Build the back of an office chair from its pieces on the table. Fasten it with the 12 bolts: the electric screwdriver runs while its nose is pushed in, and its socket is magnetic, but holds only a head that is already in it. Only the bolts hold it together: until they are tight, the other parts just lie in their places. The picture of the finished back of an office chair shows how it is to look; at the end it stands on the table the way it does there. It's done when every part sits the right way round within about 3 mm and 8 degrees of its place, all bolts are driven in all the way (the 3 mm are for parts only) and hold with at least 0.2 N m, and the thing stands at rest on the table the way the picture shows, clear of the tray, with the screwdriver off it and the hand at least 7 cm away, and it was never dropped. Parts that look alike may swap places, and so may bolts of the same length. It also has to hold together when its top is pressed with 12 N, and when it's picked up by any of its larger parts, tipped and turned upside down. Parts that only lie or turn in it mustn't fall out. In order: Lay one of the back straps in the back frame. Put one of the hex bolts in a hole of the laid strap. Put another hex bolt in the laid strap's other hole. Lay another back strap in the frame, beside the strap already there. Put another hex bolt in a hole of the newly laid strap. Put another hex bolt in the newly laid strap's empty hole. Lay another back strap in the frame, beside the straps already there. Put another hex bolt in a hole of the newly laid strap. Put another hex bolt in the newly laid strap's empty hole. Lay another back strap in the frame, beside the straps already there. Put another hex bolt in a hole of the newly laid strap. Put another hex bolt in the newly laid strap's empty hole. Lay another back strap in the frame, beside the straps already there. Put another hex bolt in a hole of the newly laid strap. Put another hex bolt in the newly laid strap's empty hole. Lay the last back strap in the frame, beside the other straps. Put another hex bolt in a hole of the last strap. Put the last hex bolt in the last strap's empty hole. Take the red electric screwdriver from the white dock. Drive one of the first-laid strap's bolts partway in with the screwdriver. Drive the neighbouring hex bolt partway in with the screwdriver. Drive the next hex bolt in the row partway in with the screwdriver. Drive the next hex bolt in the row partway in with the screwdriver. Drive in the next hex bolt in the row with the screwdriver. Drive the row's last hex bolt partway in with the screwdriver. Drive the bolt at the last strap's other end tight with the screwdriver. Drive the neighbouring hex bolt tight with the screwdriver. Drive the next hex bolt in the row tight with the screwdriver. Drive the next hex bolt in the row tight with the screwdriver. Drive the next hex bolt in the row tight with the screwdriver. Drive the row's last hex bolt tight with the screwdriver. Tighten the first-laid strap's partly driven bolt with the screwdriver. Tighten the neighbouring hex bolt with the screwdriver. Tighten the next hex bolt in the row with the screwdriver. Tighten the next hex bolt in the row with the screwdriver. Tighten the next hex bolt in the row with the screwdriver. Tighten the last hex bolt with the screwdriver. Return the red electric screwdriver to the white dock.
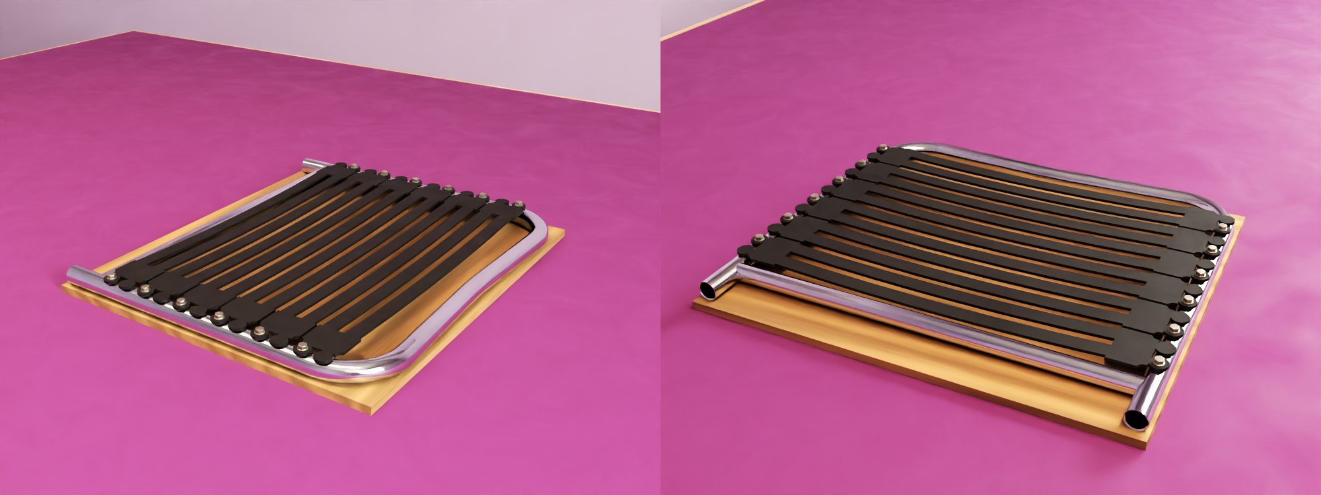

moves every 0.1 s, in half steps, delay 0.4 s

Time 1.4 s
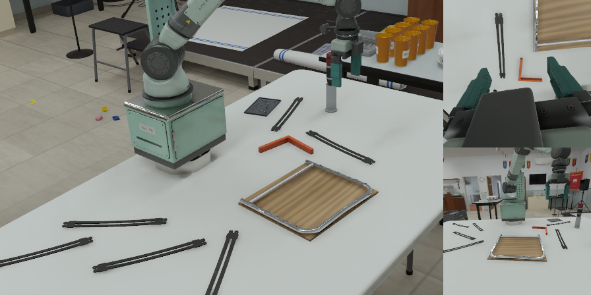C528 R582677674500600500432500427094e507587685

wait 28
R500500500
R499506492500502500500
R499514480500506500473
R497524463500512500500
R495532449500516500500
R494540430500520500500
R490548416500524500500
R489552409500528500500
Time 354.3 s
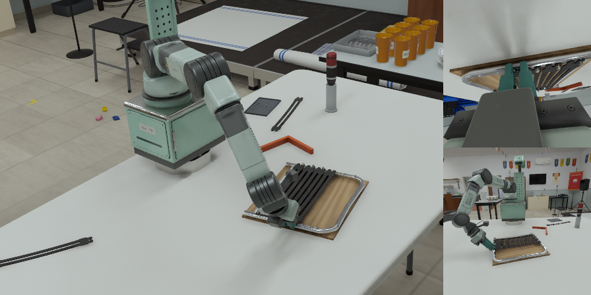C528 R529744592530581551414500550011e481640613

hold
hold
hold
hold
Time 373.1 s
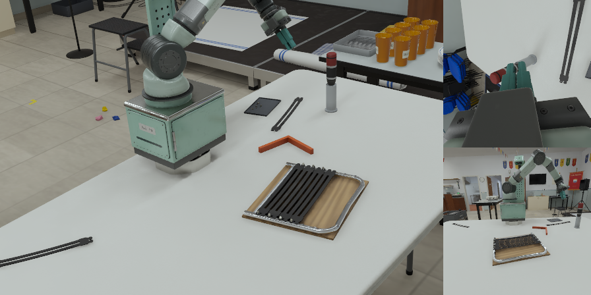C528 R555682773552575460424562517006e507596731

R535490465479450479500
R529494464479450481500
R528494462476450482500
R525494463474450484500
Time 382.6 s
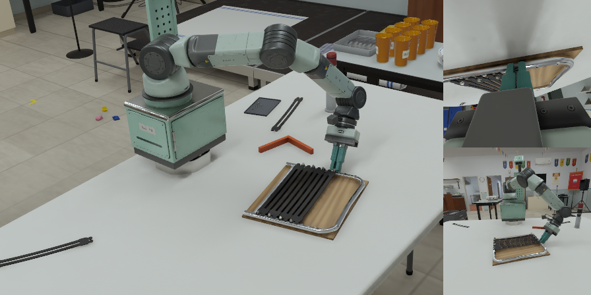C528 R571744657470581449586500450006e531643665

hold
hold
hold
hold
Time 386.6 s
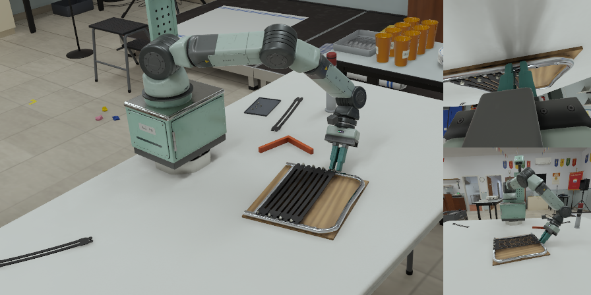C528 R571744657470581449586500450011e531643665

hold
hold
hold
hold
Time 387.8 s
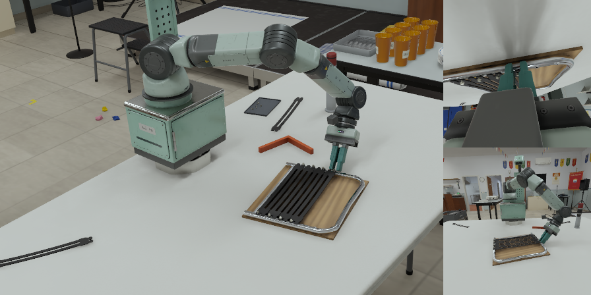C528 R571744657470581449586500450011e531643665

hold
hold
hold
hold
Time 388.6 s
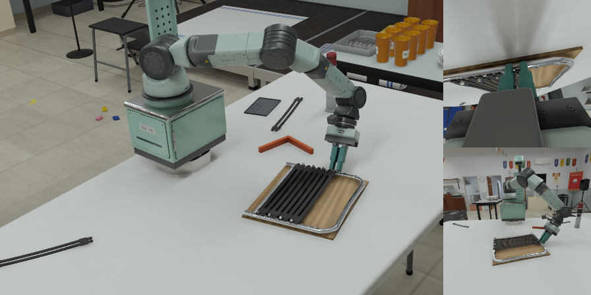C528 R571744657470581449586500450011e531643665

hold
hold
hold
hold
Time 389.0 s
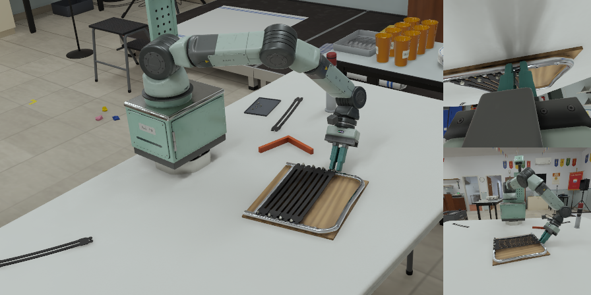C528 R571744657470581449586500450011e531643665

hold
hold
hold
hold
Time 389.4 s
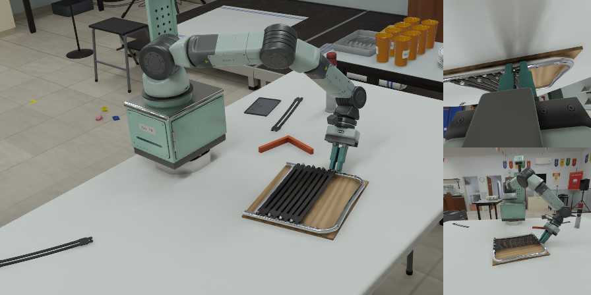C528 R571744657470581449586500450011e531643665

R500494500
R500488502
R499478510500506500500
R495470518500514500500
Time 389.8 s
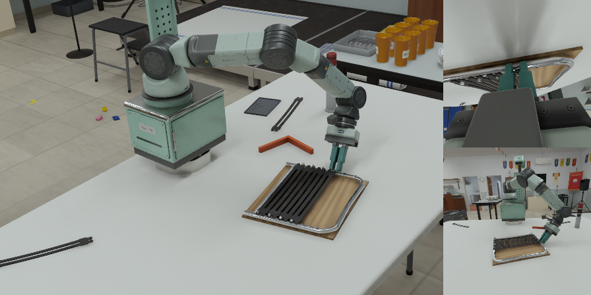C528 R571744657470581449586500450011e531643665

R493464531500524500500
R490464545500534500539
R486466559500546500500
R482472568500554502500
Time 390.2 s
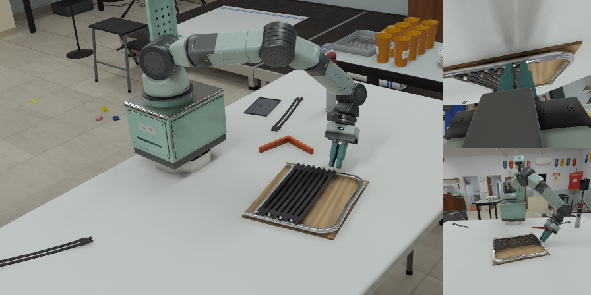C528 R571741659469581450585500447011e531641665

R479480574500556502500e505512511
R479486576500556500500
R479492574500556500500
R479496574502558500500
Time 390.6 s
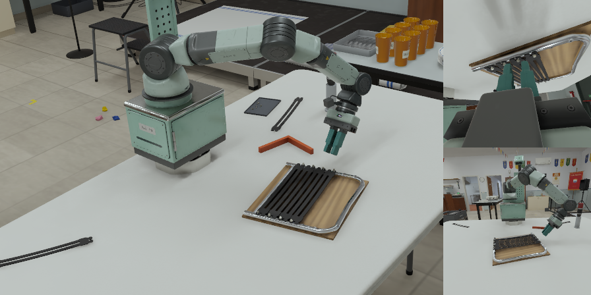C528 R568733671454580462563499423030e532639669

R479498576502560500500
R481500574500558500500
R483500574500556498500
R483500574501556494500e489482478
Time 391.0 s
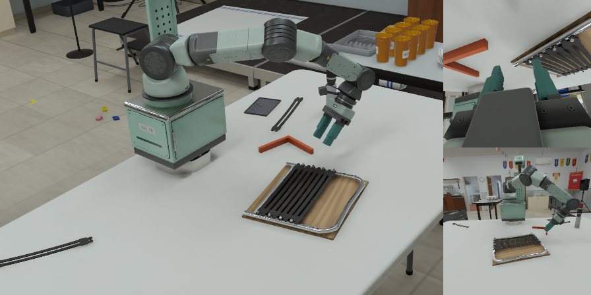C528 R563731687443581484526499404050e533640670

R485500575499558490500
R488500571496556487500
R488500567494554485500
R489500565492554483500
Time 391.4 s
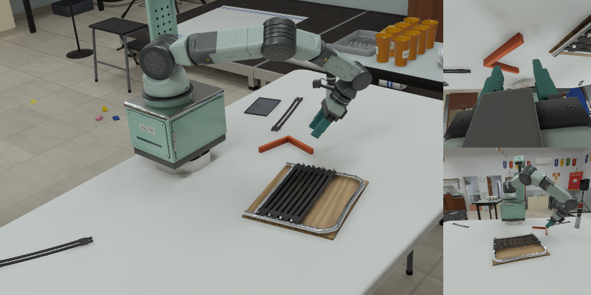C528 R560731701442581505490499401050e532639670

R489500565490556482500
R489502565490554484500e489448521
R487502563488554486500
R485500561486554488500
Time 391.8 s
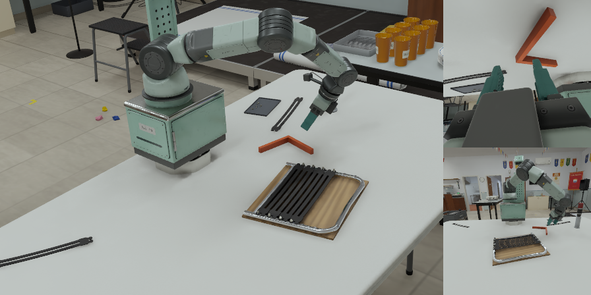C528 R557731716456587523451499413050e529632666

R483496562485554490500
R482496558485554492500
R478496557483556493500
R478496553481554493500
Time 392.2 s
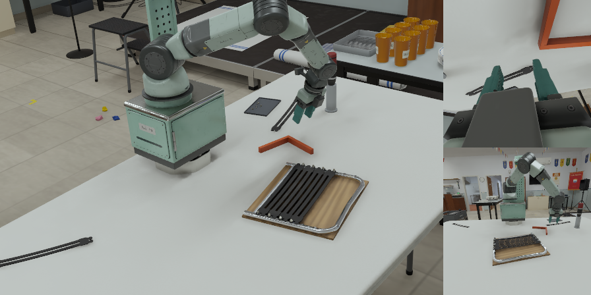C528 R554732731479594528418499443050e527617675

R479494551480552495500
R476494553480554497500
R477494551482554501500
R474494553482554501500
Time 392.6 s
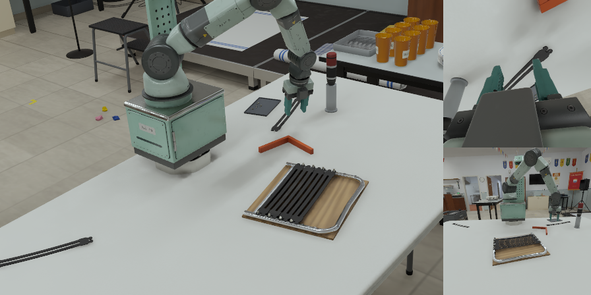C528 R550731743495597522402499479050e523605697

R475492547484550502500
R476492541485542504500e461496575
R484494528490530503500
R491496519492520501500
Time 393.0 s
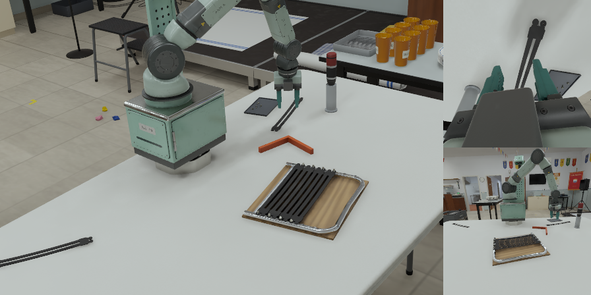C528 R545730754501600509402499518050e514599723

R494498511496510501500
hold
hold
hold
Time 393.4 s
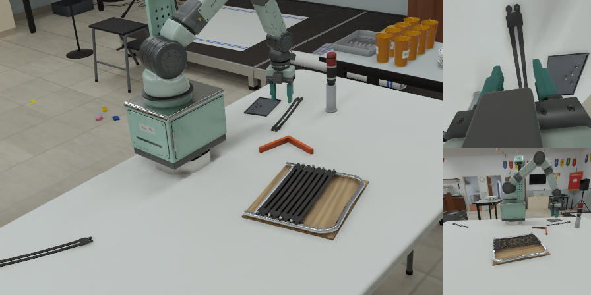C528 R541728760501600501408500540050e508599734

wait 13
R500502500500500500492
R503506507
R508512513
R513520524
R518530533
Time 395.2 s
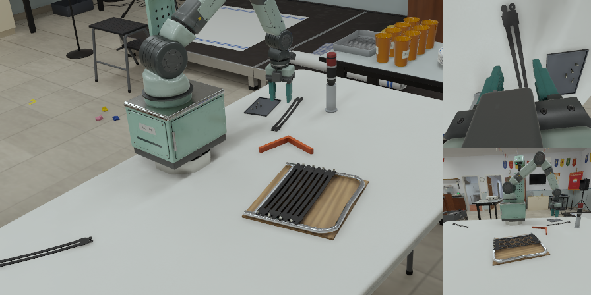C528 R541728761500600500409500542050e507599736

R520536541500502500500e509544538
R522538546
R518538541
R516538531
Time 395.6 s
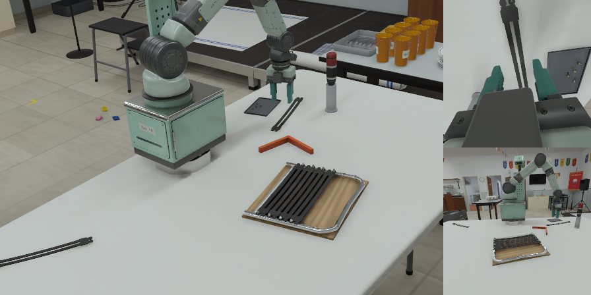C528 R543731765500600500409500542042e509604740

R509536520
R505532511
R501528504
R502524502
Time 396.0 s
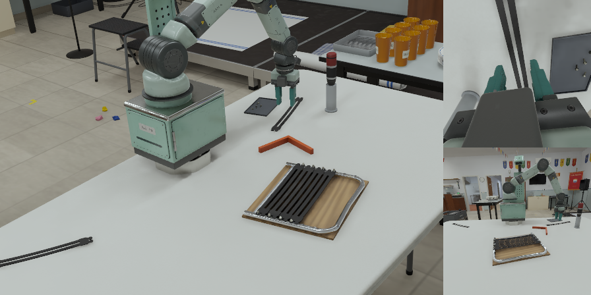C528 R547740773500600500410500543042e511614747

R500518500
R502510500
R502506500
hold
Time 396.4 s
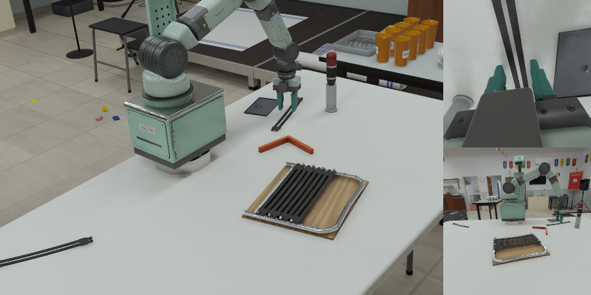C528 R548746775500600500410500543042e512620749

hold
hold
hold
hold
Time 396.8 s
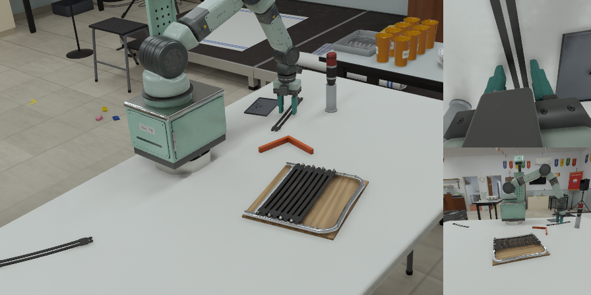C528 R548748775500600500410500543042e513621749

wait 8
R498502500
R498508498
R500510498
hold
hold
hold
hold
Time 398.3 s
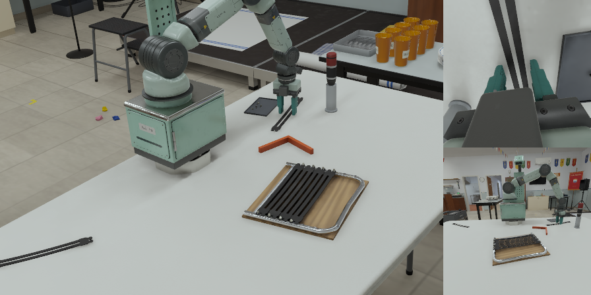C528 R548749775500600500410500543042e513622749

hold
hold
R500502500
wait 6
R500502500500500500480
hold
hold
hold
hold
hold
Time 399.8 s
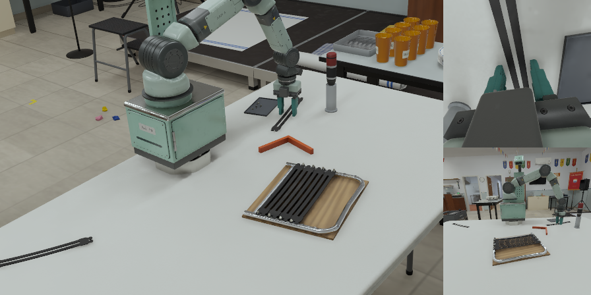C528 R548750775500600500410500543042e513622749

R498504500500500500492
hold
hold
R498504500500500500504
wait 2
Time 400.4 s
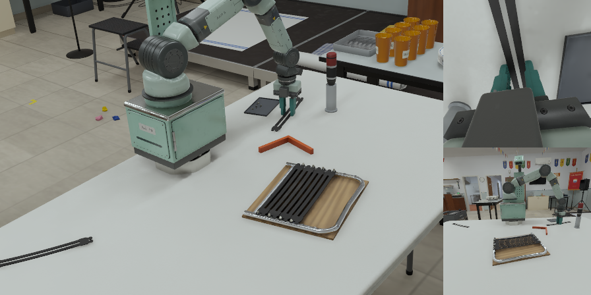C528 R548750775500600500410500543027e513622749

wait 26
R498500500
R498492500
R501480494
R504468486
R506460471
R510452455
R513452435
R518456418500502502500
R519466408
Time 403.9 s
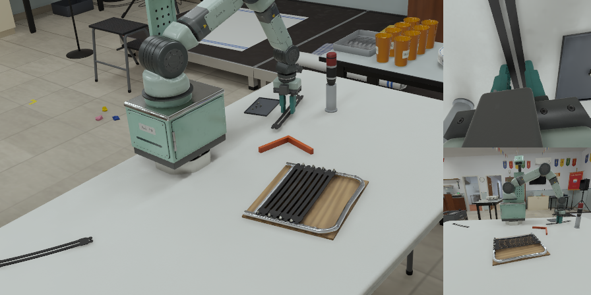C528 R548746774500600500410500543027e513618748

R519474408
R518480406498502500500e514474433
R518486400
R516492399
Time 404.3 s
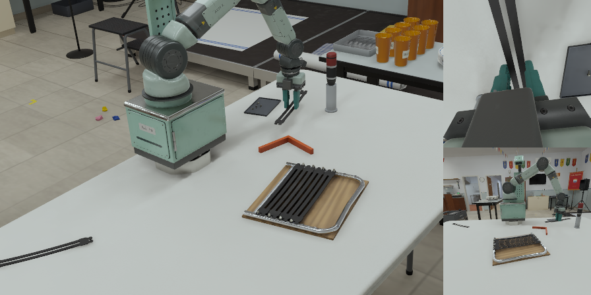C528 R551736761500600500410500544027e513609738

R515494395
R513496395500502500500
R510498398
R507500396
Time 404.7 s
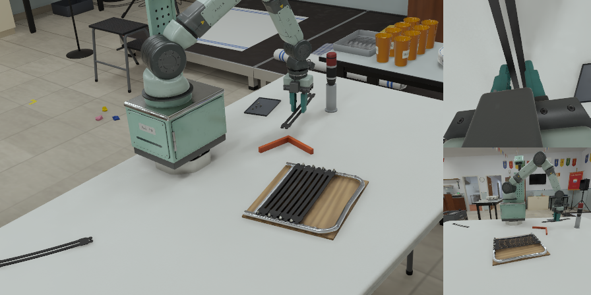C528 R555732741500600500411500545027e516603724

R506500398500502500500
R506500398
R504500400
R502500401
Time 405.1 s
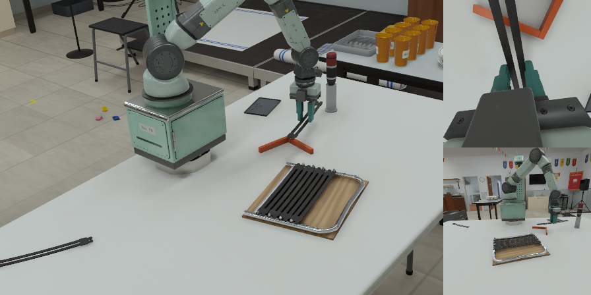C528 R558731719500600500411500546027e519601710

R500498401498502500500
R500496401
R500496401500502500500
R496498398e487506423
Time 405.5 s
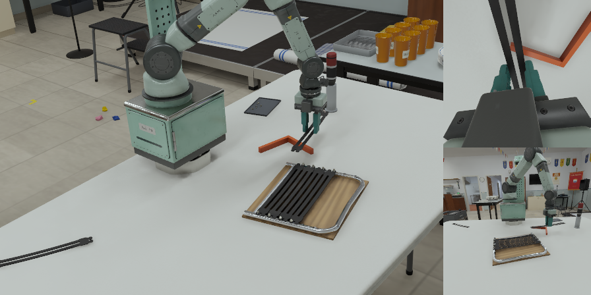C528 R559731695500600500411500546027e520601691

R493498396500502500500
R491498396
R488498397
R486498397500502500500
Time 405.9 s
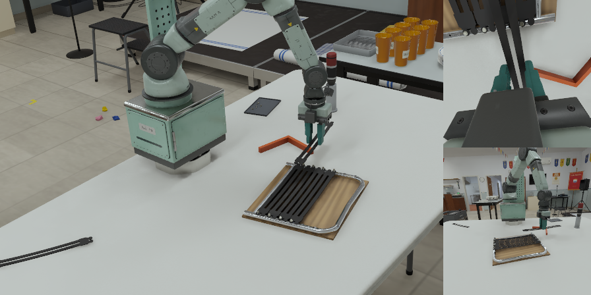C528 R559730674500600500412500548027e518601677

R486496399
R486492401
R486490399498502500500
R486492403
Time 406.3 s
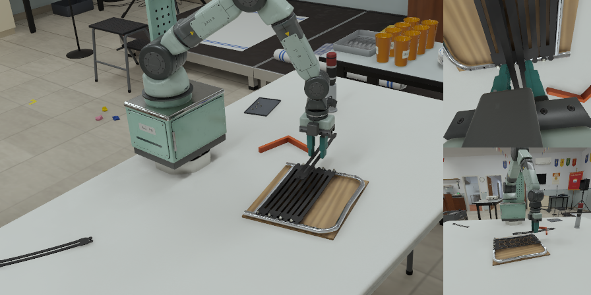C528 R557730652500600500412500548027e513603662

R484494401e470518441
R483496409500502500500
R481496419
R484496439
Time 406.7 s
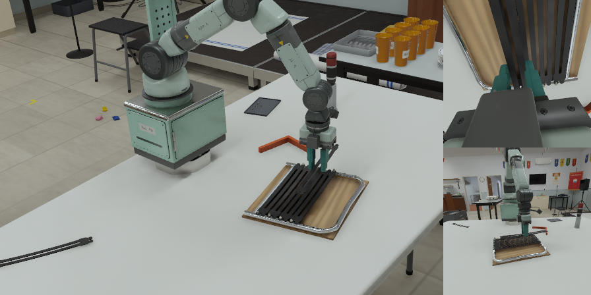C528 R554728631500600500413500549027e508605651

R490496458
R495498477
hold
R498500498
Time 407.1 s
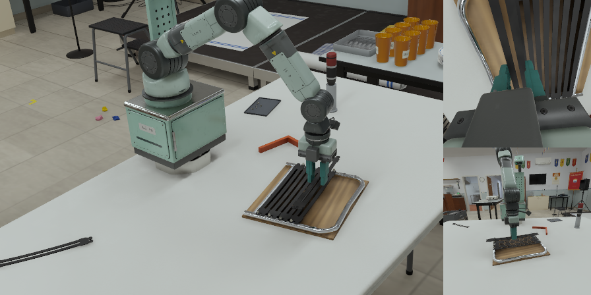C528 R550727612500600500414500550027e503609641

hold
hold
hold
hold
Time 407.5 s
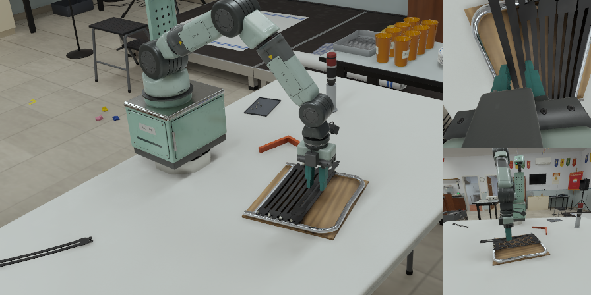C528 R549727608500600500414500550027e502609640

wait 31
R502500500
R505504505
R508510513
R513520524
R520528533
R525536538
R529540540
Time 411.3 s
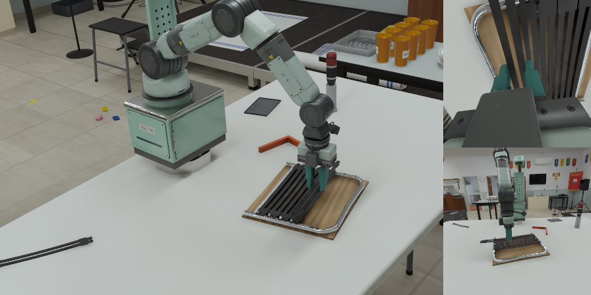C528 R550728609500600500414500550027e503610640

R523540536
R518536527
R510530514
R507522507
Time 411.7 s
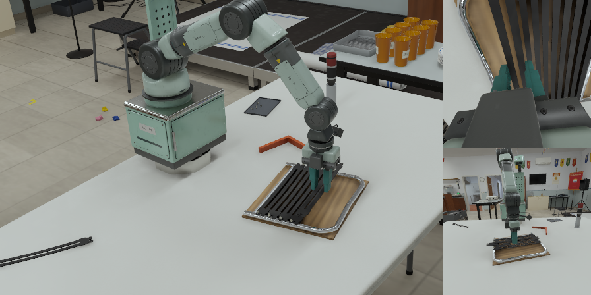C528 R554734616500600500414500550027e507613642

R502514502
R502510500
hold
hold
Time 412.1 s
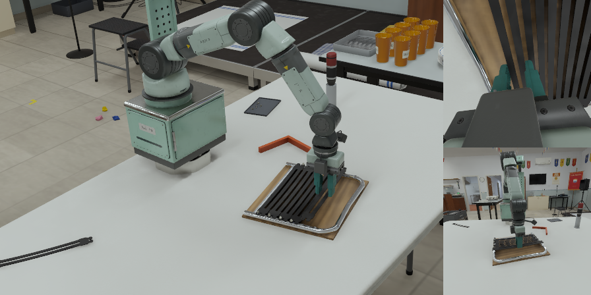C528 R557741620500600500414500550027e512618645

hold
hold
hold
hold
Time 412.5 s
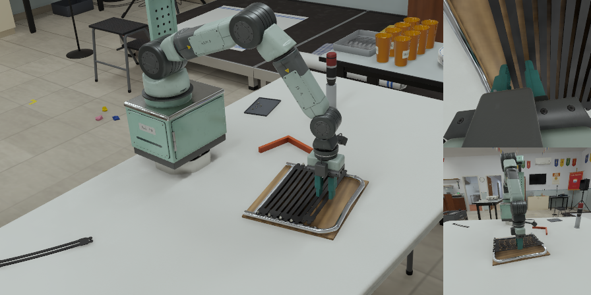C528 R558743620500600500414500550027e513620645

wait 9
R498504500
R498510502
R498512502
hold
hold
hold
R500500500
hold
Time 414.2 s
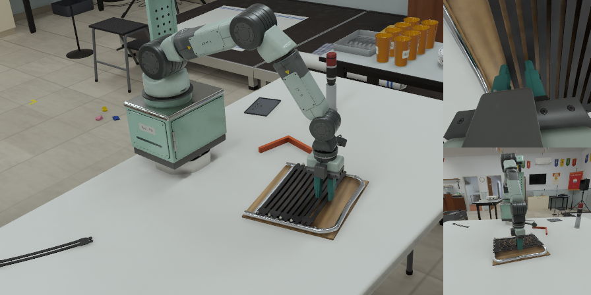C528 R557745621500600500414500550027e513621644

R500500500500500500514
R500500500500500500506
hold
hold
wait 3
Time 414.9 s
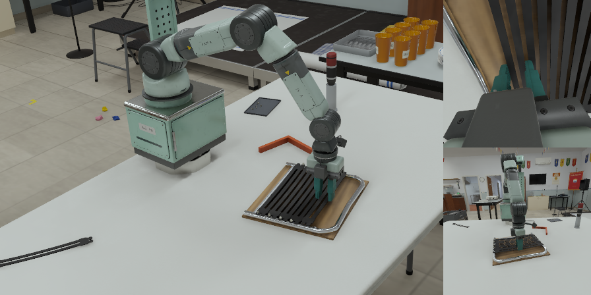C528 R557745621500600500414500550027e513621644

hold
hold
hold
hold
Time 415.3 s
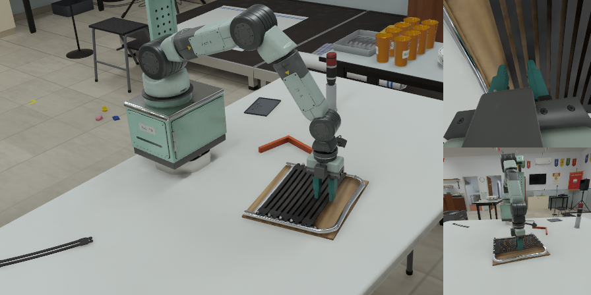C528 R557745621500600500414500550033e513621644

hold
hold
hold
hold
